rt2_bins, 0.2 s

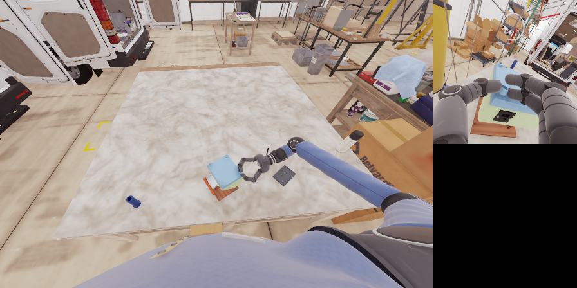R 501 -170 216, -29 94 -19, 85 35 40, 6, tips 0 -17 159, 15 9 158, -15 14 160. Base. Head -4 51. Camera 130 -14 957, 62 -4 -78, -7 -100 0

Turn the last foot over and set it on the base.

0 127 129 125 128 128 128 255 128 128 128 128 128 128 128 128 128 128 128 128 128 128
